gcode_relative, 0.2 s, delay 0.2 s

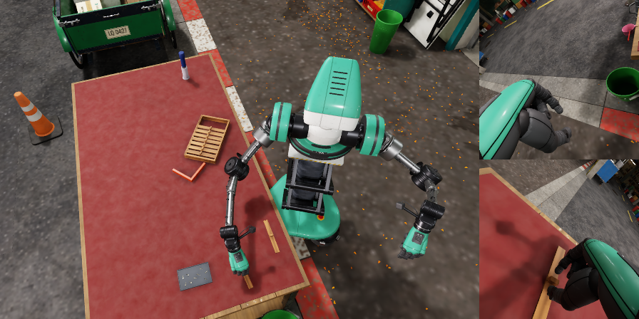R 665 -262 25, 5 4 -100, 82 56 6, 11, tips 15 28 124, 16 65 125, 7 43 75, -10 40 66, -21 39 60. L 541 350 261, 0 -1 -100, -96 26 0, 14, tips 15 -26 124, 15 -67 126, 6 -43 75, -10 -40 66, -21 -39 59. Base. Camera 1111 -159 1579, -55 -13 -83, -20 98 -2

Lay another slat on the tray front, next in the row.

T1 G91 G1 X0.1 Y0.1 Z-0.6 A0.0 B0.0 C0.0 S8.6
T1 M100 (thumb) -0.5 3.3 0.7
T1 M100 (index) -0.4 -1.7 0.0
